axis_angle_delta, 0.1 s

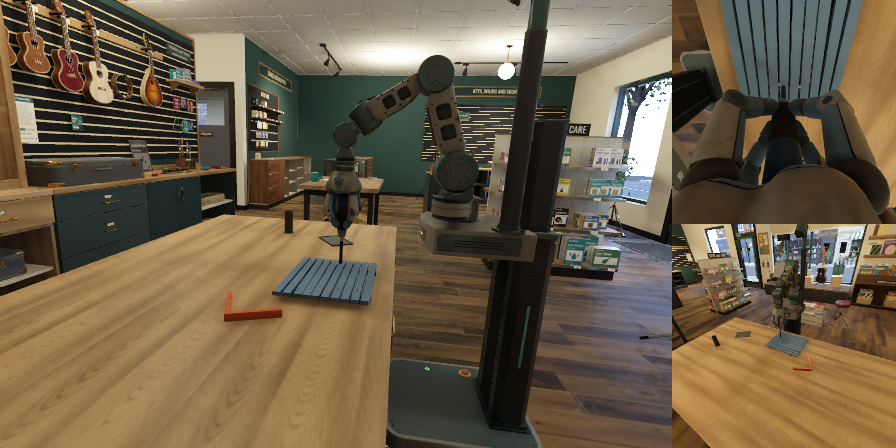R 425 160 173, 1 1 -100, 69 -73 0, 25, tips 0 -23 156, 22 0 156, 0 21 155, -22 0 156. Base. Camera 289 1224 398, 14 -97 -21, -99 -15 4

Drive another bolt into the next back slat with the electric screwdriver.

position: 0.0 -0.1 -0.2; rotation: -0.84 -0.07 -0.54 0.2; gripper: 1.0; thumb: 0.1 1.4 -0.6; index: -2.8 -0.1 -1.8; middle: 0.4 -2.5 -1.5; ring: 2.6 -0.1 -1.6
base: 0.0 0.0 0.0
